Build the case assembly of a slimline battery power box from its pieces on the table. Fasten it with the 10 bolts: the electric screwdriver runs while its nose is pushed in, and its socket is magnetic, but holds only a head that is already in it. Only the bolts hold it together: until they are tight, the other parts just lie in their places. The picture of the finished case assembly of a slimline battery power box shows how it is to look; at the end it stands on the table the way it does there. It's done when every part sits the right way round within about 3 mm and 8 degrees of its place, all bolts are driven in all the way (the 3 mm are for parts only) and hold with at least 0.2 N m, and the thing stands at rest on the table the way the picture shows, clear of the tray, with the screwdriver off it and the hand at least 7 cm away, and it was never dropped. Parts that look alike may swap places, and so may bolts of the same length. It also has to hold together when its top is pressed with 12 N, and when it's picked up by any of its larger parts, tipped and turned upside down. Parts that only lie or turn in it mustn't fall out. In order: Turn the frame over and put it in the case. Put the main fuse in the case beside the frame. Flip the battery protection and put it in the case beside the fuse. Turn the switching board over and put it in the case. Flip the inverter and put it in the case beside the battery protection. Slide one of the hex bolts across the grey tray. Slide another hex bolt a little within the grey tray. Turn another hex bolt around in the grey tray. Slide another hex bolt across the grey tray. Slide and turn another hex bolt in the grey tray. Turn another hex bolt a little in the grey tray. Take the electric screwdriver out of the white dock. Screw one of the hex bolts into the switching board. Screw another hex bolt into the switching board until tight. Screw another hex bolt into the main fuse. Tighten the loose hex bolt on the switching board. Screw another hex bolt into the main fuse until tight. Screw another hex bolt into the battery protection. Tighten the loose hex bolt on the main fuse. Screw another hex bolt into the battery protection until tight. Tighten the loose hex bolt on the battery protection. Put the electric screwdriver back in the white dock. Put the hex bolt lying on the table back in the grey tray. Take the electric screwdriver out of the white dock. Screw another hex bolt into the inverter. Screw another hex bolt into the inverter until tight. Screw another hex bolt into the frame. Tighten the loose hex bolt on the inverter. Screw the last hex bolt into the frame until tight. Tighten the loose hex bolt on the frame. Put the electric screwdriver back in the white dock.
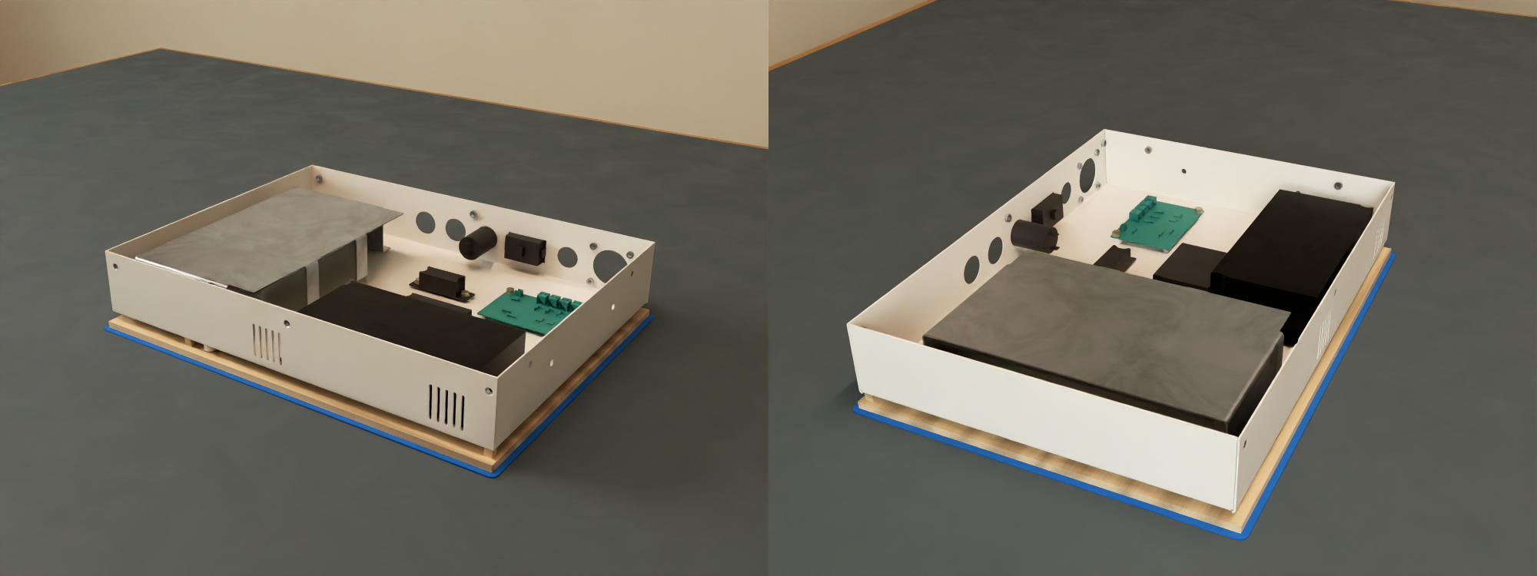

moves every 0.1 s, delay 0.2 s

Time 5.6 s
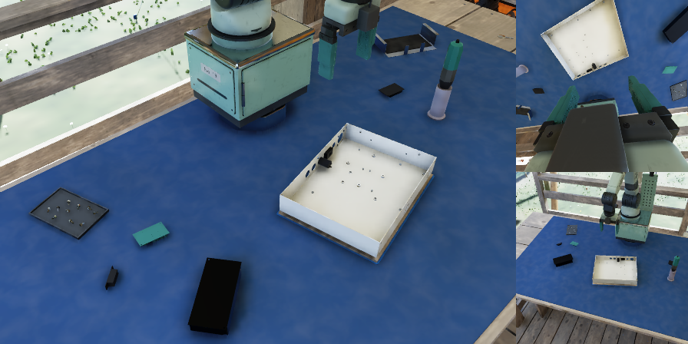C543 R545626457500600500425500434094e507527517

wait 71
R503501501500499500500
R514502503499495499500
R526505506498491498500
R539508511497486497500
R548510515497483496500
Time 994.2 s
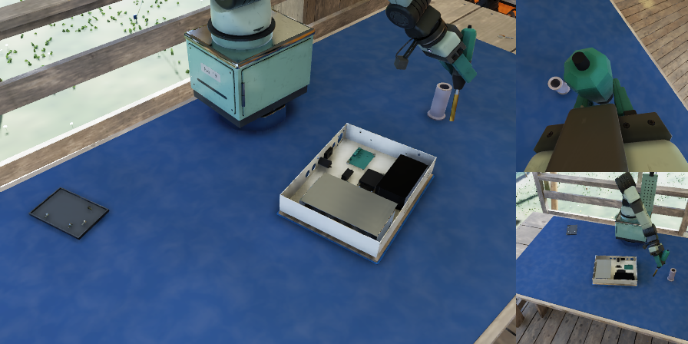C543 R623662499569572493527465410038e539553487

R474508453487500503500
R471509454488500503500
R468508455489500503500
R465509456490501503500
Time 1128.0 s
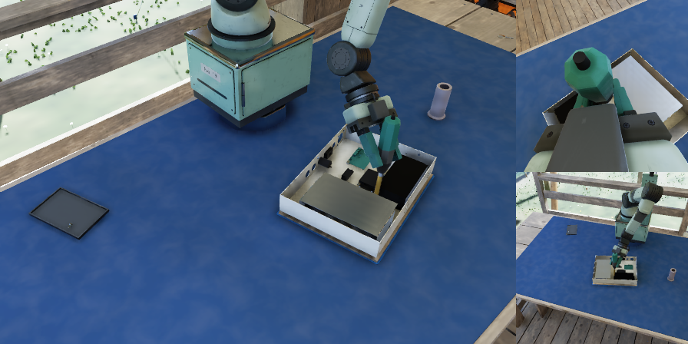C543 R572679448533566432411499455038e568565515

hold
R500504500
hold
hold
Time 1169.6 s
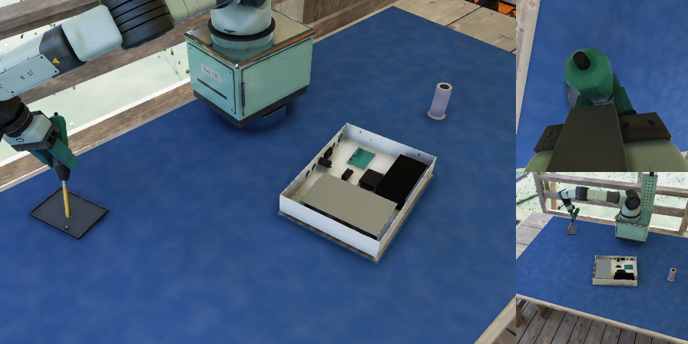C543 R402683452540590518590466472038e453601455

R493494487510484504500
R494494486510485504500
R496494486510485504500
R496494487509484505500
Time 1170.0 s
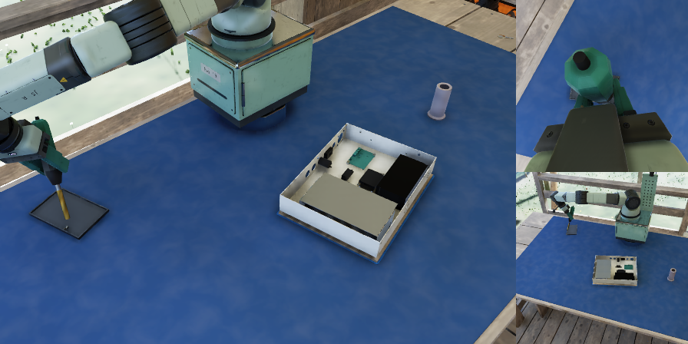C543 R399680446528587540596474489038e454608454

R498494486508484506500
R500495486508484506500
R501496487509484507500
R502498488508485507500
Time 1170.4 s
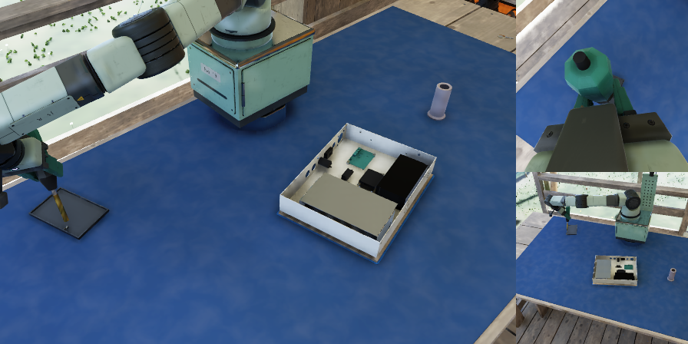C543 R398678441510582556598482510038e459613452

R503499489508484508500
R504499490507484508500
R505500492506485508500
R506500493506486508500
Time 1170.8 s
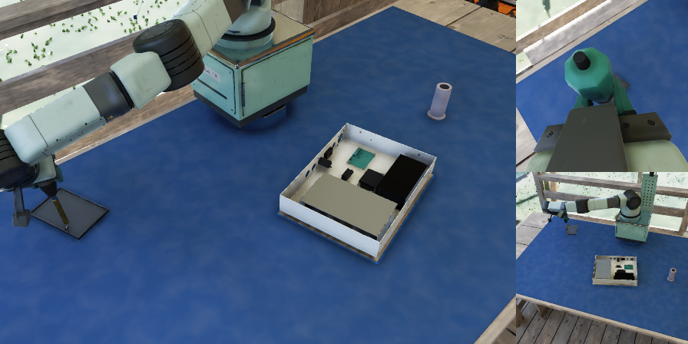C543 R399678436487575565595490531038e469616448

R505500494505488508500e534514494
R505500495503490507500
R503501496502493505500
R502502497502495503500
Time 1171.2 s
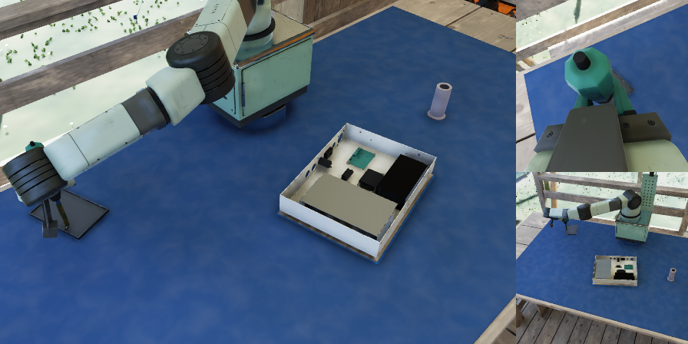C543 R401678434467568565588498547038e483621445

Re506507500
hold
R501500500
hold
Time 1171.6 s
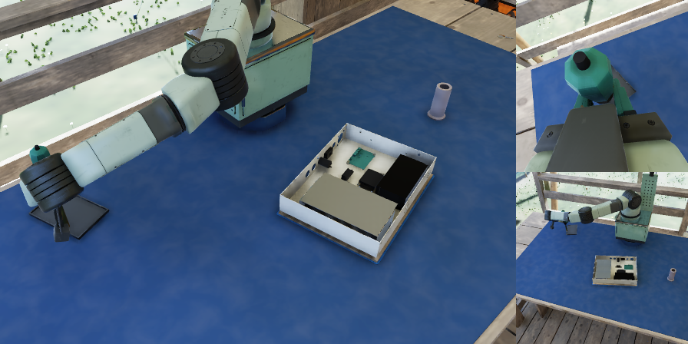C543 R401679433462566565586499551038e486623445

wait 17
R500501499
R499504499
R499506500
R500505500
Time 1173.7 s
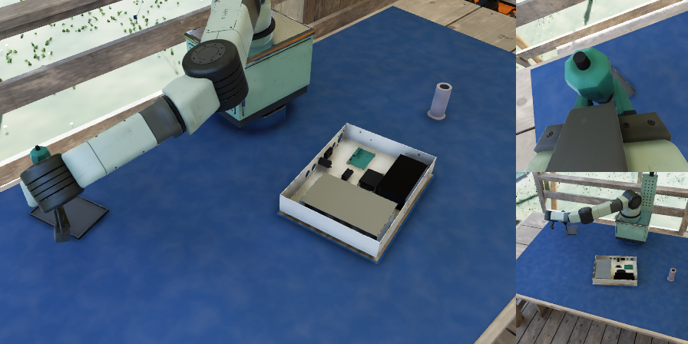C543 R402680433462566565586499551038e485624445

R500502500
R500500501
R499500504
R499500504
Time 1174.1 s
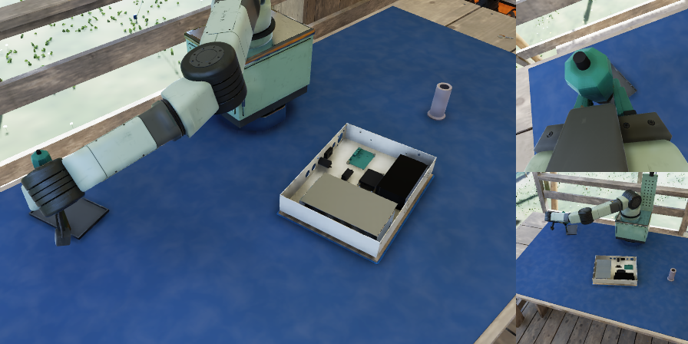C543 R401682433462566565586499551038e485625445

R499499504
R499499503
hold
R500499500
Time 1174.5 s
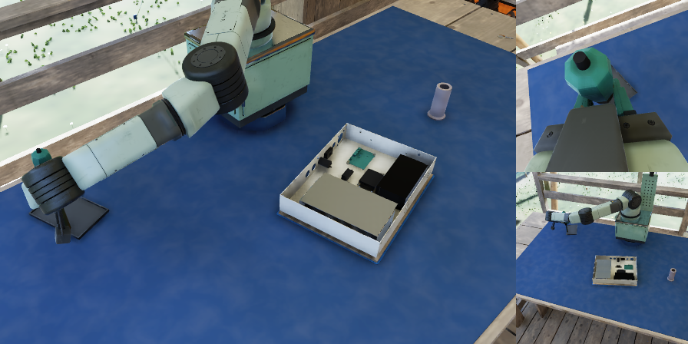C543 R401682435462566565586499551038e486625445

R501498499
R502497499
R502493499
R501491499
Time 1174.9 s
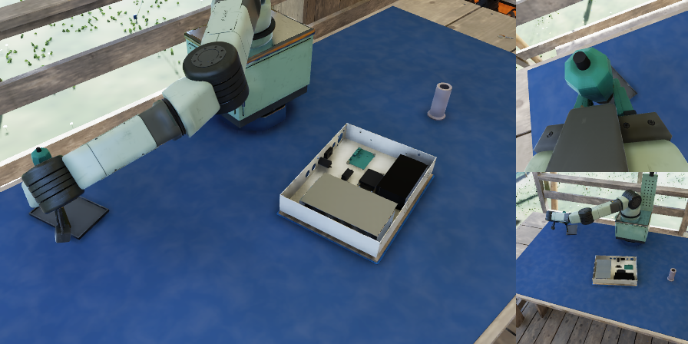C543 R401682435462566565586499551038e486625445

hold
hold
R500499500
hold
